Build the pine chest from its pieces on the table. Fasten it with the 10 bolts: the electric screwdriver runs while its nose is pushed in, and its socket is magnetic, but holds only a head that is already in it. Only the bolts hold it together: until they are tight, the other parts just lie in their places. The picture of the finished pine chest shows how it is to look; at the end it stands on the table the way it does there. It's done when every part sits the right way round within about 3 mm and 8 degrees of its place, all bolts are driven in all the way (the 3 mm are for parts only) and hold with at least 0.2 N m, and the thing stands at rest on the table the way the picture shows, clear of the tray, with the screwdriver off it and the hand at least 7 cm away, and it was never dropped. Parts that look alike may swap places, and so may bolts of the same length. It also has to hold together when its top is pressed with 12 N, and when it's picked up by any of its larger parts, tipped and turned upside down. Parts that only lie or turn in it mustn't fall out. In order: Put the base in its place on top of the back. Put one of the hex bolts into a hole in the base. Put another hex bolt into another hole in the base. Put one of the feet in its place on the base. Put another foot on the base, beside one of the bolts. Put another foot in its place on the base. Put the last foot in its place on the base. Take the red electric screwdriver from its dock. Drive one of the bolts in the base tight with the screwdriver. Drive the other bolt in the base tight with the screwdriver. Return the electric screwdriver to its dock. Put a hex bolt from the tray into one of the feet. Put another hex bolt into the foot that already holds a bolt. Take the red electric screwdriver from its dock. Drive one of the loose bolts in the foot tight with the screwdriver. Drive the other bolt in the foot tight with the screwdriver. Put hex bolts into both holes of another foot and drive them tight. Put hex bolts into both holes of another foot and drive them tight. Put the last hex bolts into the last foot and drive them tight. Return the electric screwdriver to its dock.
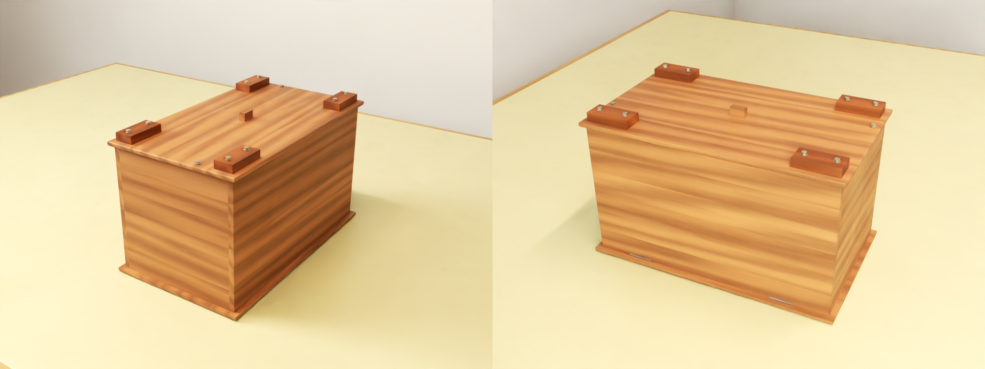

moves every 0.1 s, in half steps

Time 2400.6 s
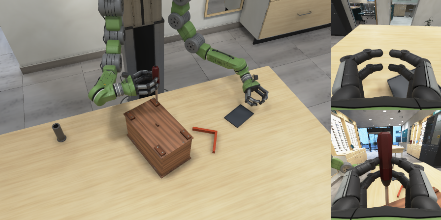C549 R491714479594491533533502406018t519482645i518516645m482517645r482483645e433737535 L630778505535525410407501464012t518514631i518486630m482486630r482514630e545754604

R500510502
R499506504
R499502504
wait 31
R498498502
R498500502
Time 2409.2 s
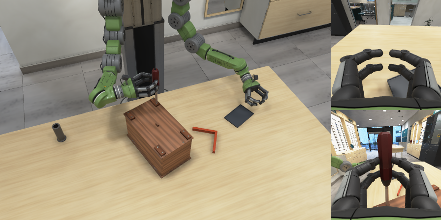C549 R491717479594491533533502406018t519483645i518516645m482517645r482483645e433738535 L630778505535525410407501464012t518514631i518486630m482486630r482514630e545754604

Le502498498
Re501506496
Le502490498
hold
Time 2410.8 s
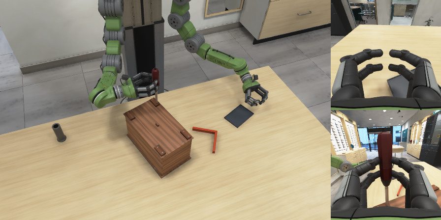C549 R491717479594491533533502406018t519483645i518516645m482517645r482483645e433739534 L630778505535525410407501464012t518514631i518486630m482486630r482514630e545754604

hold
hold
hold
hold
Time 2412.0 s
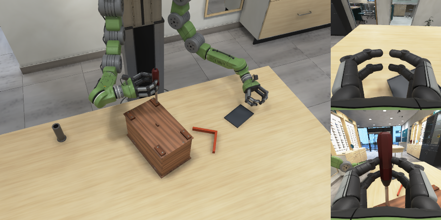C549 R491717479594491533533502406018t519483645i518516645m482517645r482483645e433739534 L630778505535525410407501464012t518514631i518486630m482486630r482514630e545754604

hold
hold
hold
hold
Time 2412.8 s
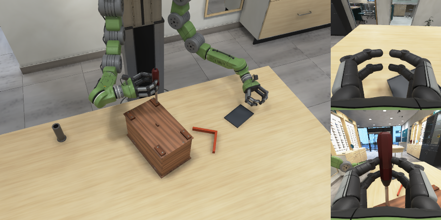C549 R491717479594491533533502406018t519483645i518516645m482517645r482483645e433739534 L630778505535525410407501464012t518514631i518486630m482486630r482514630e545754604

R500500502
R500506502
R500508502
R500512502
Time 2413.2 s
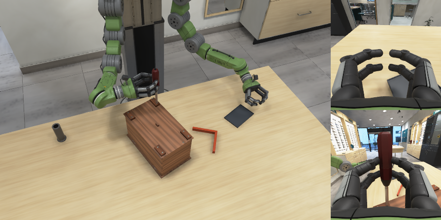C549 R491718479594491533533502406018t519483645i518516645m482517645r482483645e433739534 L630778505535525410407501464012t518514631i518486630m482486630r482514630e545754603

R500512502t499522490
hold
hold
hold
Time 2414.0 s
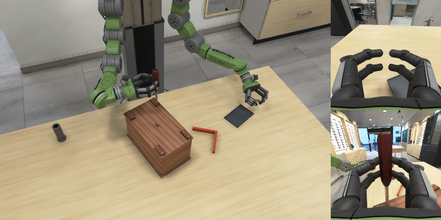C549 R491718479594491533533502406018t518482645i518516645m482517645r482483645e433739535 L630778505535525410407501464012t518514631i518486630m482486630r482514630e545754603

hold
R498510500
hold
hold
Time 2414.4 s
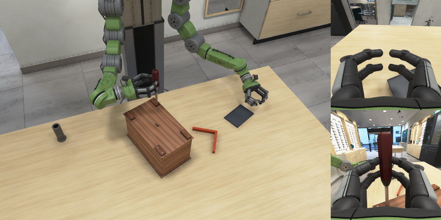C549 R491719479594491533533502406018t518482645i518516645m482517645r482483645e433739534 L630778505535525410407501464012t518514631i518486630m482486630r482514630e545754603

R500508502
R500510502
hold
hold
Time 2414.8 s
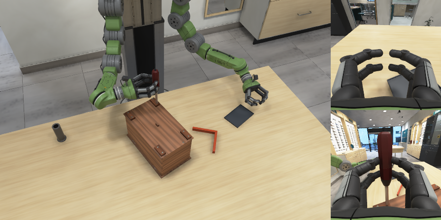C549 R491719479594490533533502406018t518482645i518516645m482517645r482483645e433739535 L630778505535525410407501464012t518514631i518486630m482486630r482514630e545754603

hold
hold
hold
R500510502
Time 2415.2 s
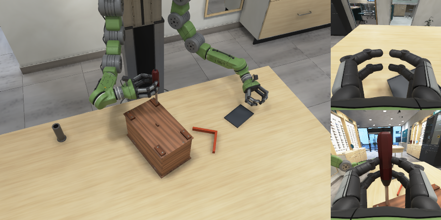C549 R491719479594491533533502406018t518482645i518516645m482517645r482483645e433740535 L630778505535525410407501464012t518514631i518486630m482486630r482514630e545754603

hold
hold
hold
R500510500
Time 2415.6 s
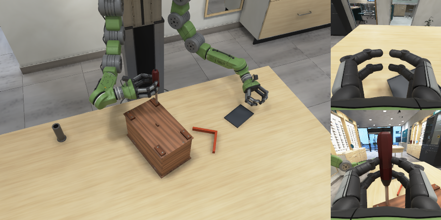C549 R491719479594491533533502406018t518482645i518516645m482517645r482483645e433740535 L630778505535525410407501464012t518514631i518486630m482486630r482514630e545754603

hold
hold
R498510502
hold
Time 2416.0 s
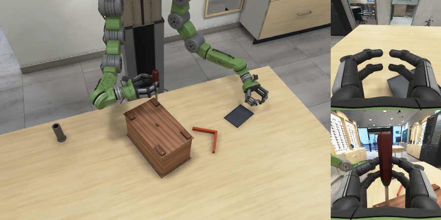C549 R491719479594491533533502406018t518482645i518516645m482517645r482483645e433740535 L630778505535525410407501464012t518514631i518486630m482486630r482514630e545754603

hold
Ri499467482
Ri499467482
R500510500i499467482
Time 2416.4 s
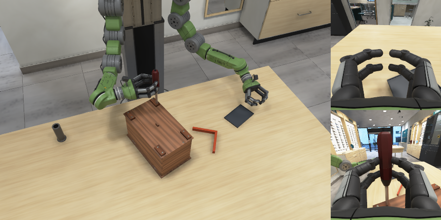C549 R491719479594491533533502406018t518482645i518516645m482517645r482483645e433740535 L630778505535525410407501464012t518514631i518486630m482486630r482514630e545754603

Ri499467482m499467482
Ri499467482m499467482
Ri499467482m499467482
Ri499467482m499467482
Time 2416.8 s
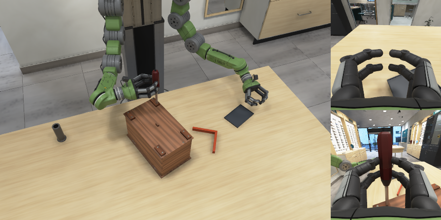C549 R491719479594491533533502406018t518482645i518516645m482517645r482483645e433740535 L630778505535525410407501464012t518514631i518486630m482486630r482514630e545754603

R500510502i499467482m499467482r499533483
Ri499467482m499467482r499533483
R498510502i499467482m499467482r499533483
Rt500522489m499467481r499533482
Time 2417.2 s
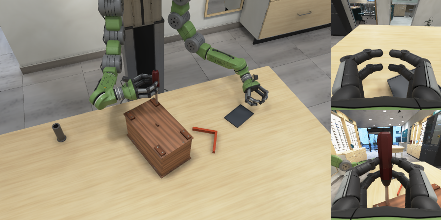C549 R491720479594491533533502406018t518482645i518516645m482517645r482483645e433740535 L630778505535525410407501464012t518514631i518486630m482486630r482514630e545754603

Rm499467481r499533482
R500510500i499467482m499467482r499533483
Ri499467482m499467482r499533483
R500510502i499467482m499467482r499533483
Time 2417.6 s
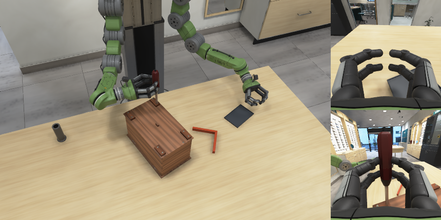C549 R491720479594490533533502406018t519482645i518516645m482517645r482483645e433740535 L630778505535525410407501464012t518514631i518486630m482486630r482514630e545754603

Ri499467481m499467481r499533482
Ri499467481m499467481r499533482
Ri499467482m499467482r499533482
Ri499467482m499467482r499533482
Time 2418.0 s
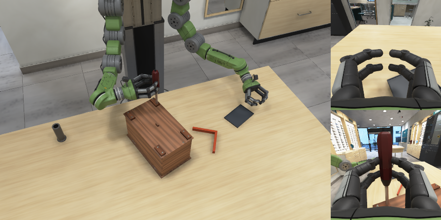C549 R491720479594491533533502406018t519482645i518516645m482517645r482483645e433740535 L630778505535525410407501464012t518514631i518486630m482486630r482514630e545754603

Ri499467482m499467482r499533482
R498510502i499467482m499467482r499533482
Ri499467482m499467482r499533482
R500510500i499467482m499467482r499533482
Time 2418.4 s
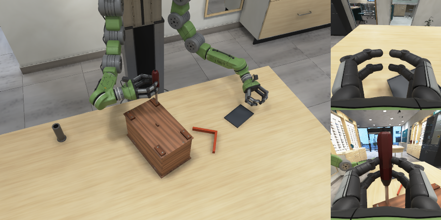C549 R491720479594490533533502406018t519484644i518518646m482518646r482484644e433740535 L630778505535525410407501464012t518514631i518486630m482486630r482514630e545754603

R500510500t500520491i499464479m499465479r499532484
Rt500518493i499462477m499463478r499530486
Rt500520491i499464478m499464479r499531484
Ri499466481m499466481r499533483e500532498
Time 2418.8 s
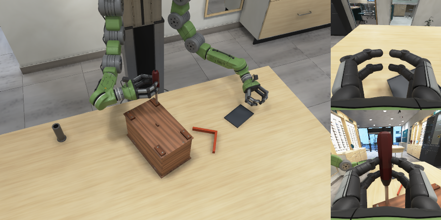C549 R491720479594490533533502406018t519482645i518516645m482517645r482482645e433740535 L630778505535525410407501464012t518514631i518486630m482486630r482514630e545754603

Rt500523489i499468482m499467482r499534482 Le500500500
Ri499467482m499467482r499534482e500516500
Ri499467482m499467482r499534482
R500510502
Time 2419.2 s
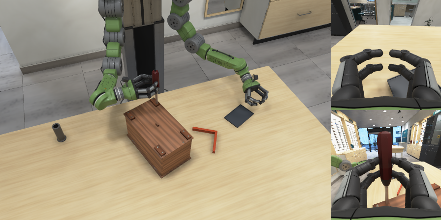C549 R491720479594490533533502406018t519482645i518516645m482516645r482482645e433743534 L630779505535525410407501464012t518514631i518486630m482486630r482514630e545755603

R500502500
R500498502
R498494502
R498492502
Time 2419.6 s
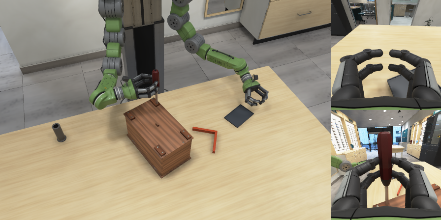C549 R491719479594491533533502406018t519482645i518516645m482516645r482482645e433743534 L630778505535525410407501464012t518514631i518486630m482486630r482514630e545755603

R498490502
R500484502
R499480504t500522489
R499484506
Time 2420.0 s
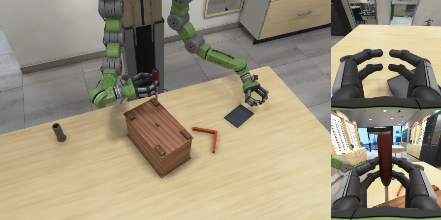C549 R491717479594491533533502406018t519482645i518516645m482516645r482482645e433742533 L630778505535525410407501464012t518514631i518486630m482486630r482514630e545755604

R497492504
hold
hold
R500498502
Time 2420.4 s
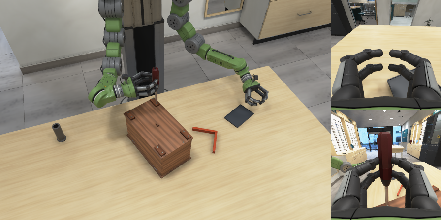C549 R491716479594491533533502406018t519482645i518516645m482516645r482482645e433742533 L630778505535525410407501464012t518514631i518486630m482486630r482514630e545755604

hold
hold
hold
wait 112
R497492504500502500500
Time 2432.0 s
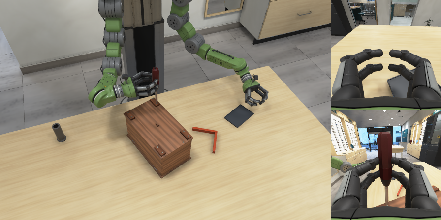C549 R491716479594491533533502406018t519482645i518516645m482516645r482482645e433742533 L630778505535525410407501464012t518514631i518486630m482486630r482514630e545755604

R495484507500506500500
R489478516500512500500
R484474526498518500500
R479480531498524500500
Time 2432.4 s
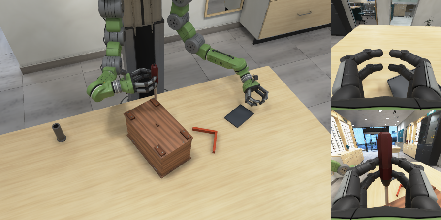C549 R489712481596491525525502403018t519482645i518516645m482516645r482482645e432744539 L630778505535525410407501464012t518514631i518486630m482486630r482514630e545755604

R476488533500524500500
R482498525500520498500
R489502516498512498500
R495506507500506500500
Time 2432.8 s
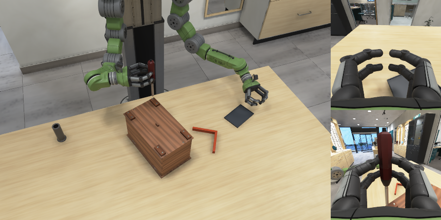C549 R486712486599491511511502401018t519482645i518516645m482516645r482482645e430749550 L630778505535525410407501464012t518514631i518486630m482486630r482514630e545755604

R498502502500502500500
hold
hold
hold
hold
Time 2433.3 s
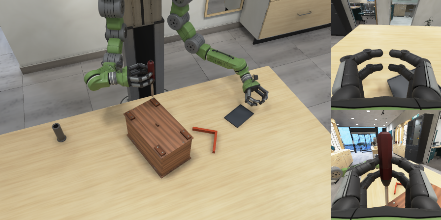C549 R485712486599491510510502401018t519482645i518516645m482516645r482482645e430749550 L630778505535525410407501464012t518514631i518486630m482486630r482514630e545755604

hold
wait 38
R499500504
R499506504
R497510504
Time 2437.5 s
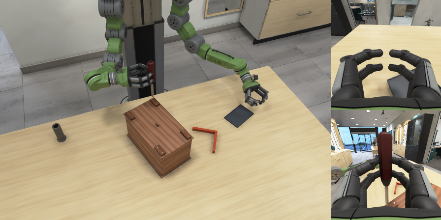C549 R486713486599491510510502401018t519482645i518516645m482516645r482482645e430749551 L630778505535525410407501464012t518514631i518486630m482486630r482514630e545755604

R497510504
R498510502
R500510502
R500508502
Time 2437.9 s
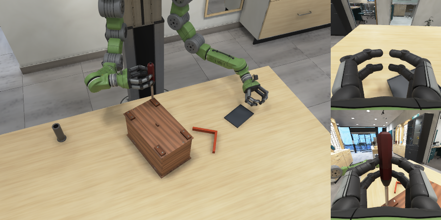C549 R485716486599491510510502401018t519482645i518516645m482516645r482482645e430750552 L630778505535525410407501464012t518514631i518486630m482486630r482514630e545755604

hold
hold
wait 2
Re499508494
hold
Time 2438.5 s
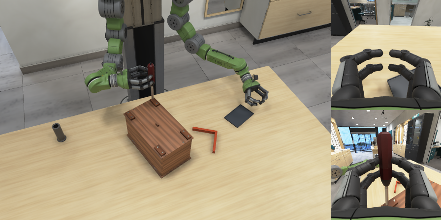C549 R485716486599491510510502401018t519482645i518516645m482516645r482482645e430751552 L630778505535525410407501464012t518514631i518486630m482486630r482514630e545755604

hold
hold
hold
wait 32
R500500502
